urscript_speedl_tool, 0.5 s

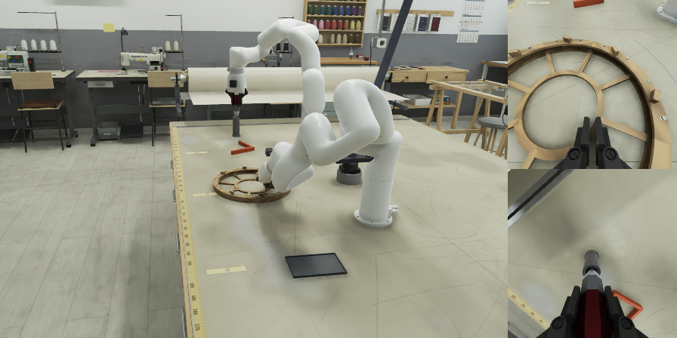R -84 448 2217, 1 100 1, 92 0 -38, 32. L 69 611 1463, -15 70 70, 98 1 20, 7. Camera 645, 1 35 93, 100 -2 0

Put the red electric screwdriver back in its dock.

speedl(in_tool([-0.001, -0.001, 0.013, 0.00, 0.00, 0.00]), a=5) # right
rq_move(255) # right
speedl(in_tool([0.000, 0.000, 0.000, 0.00, 0.00, 0.00]), a=5) # left
rq_move(231) # left
